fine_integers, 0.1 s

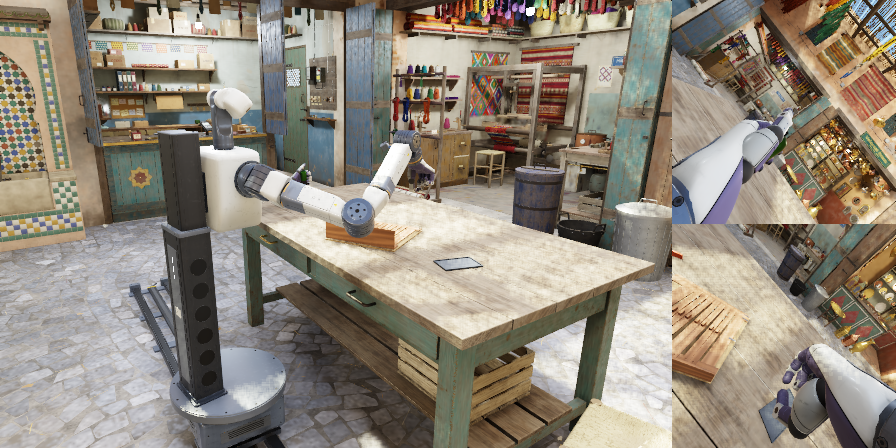R 558 -459 251, 0 0 -100, 99 17 0, 2, tips 17 35 106, 18 59 108, 6 43 74, -10 40 66, -21 39 60. L 747 417 172, 58 -79 19, -77 -61 -18, 0, tips 65 -95 79, 22 -63 95, 5 -57 92, -12 -54 89, -31 -61 86. Base. Camera -694 -1506 609, 62 74 -28, 77 -64 -1
55847,-45947,25111,-20238,-24002,-7,150,1742,3465,10624,1821,5921,10759,626,4310,7361,-956,4002,6570,-2144,3945,5964,74742,41691,17153,14414,-8974,19217,0,6535,-9477,7933,2235,-6266,9467,459,-5681,9171,-1181,-5424,8876,-3089,-6097,8576,0,0,0

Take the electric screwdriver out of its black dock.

55755,-45932,25142,-20241,-24008,-15,128,1746,3539,10628,1810,5910,10748,623,4318,7380,-959,4001,6579,-2140,3945,5973,74958,41804,17863,14483,-8726,19213,0,6401,-9504,8023,2233,-6017,9278,484,-5564,8923,-1184,-5309,8632,-3012,-5985,8542,0,-1,1
